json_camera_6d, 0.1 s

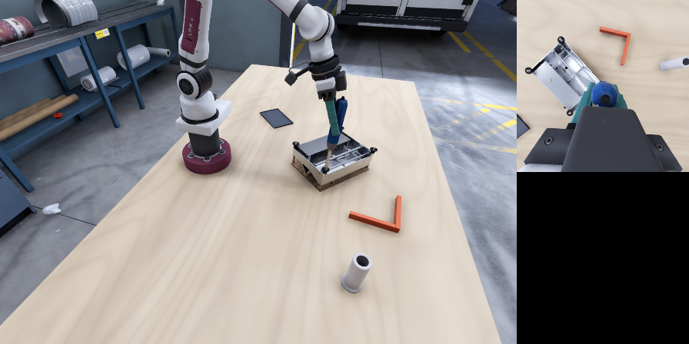R 202 -118 670, 33 77 54, -30 63 -72, 29. Camera 591, 0 -75 -66
{"arm": {"position": [0.202, -0.118, 0.670], "rotation": [0.895, -0.074, -0.439, -0.299, 0.632, -0.715], "gripper": 0.029}}

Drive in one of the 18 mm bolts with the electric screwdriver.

{"arm": {"position": [0.202, -0.115, 0.672], "rotation": [0.896, -0.073, -0.439, -0.299, 0.633, -0.714], "gripper": 0.000}}
